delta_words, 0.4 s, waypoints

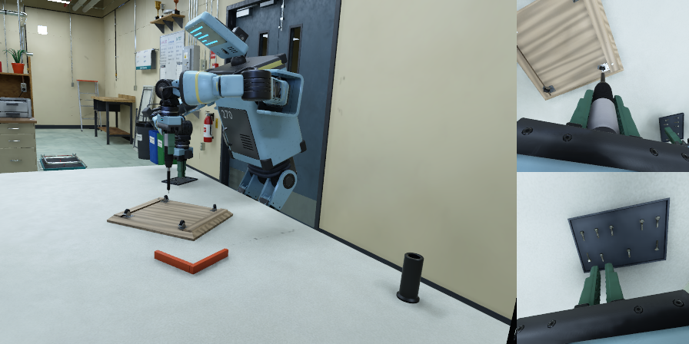R -324 376 1655, 0 100 -1, 41 1 91, 10. L -302 212 1309, 1 100 0, -55 0 83, 31. Base. Camera 419, 1 20 98, 100 -6 0

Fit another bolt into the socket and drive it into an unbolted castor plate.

R down 3 tipaway 0 open 1 L up 1 tipaway 0 close 31 B500500500
